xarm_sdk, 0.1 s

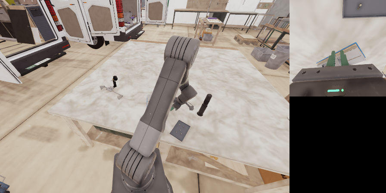R 459 -301 65, 26 29 -92, -73 68 0, 16. Base. Camera -86 -13 736, 73 -10 -68, -13 -99 0
arm.set_servo_cartesian([459.1, -301.0, 64.9, 179.7, 23.0, -133.0])
arm.set_gripper_position(122)
base.move(0.0, 0.0, 0.0)

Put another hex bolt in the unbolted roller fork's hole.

arm.set_servo_cartesian([443.7, -310.7, 63.7, 179.7, 14.5, -142.6])
base.move(0.1, 0.2, 0.0)
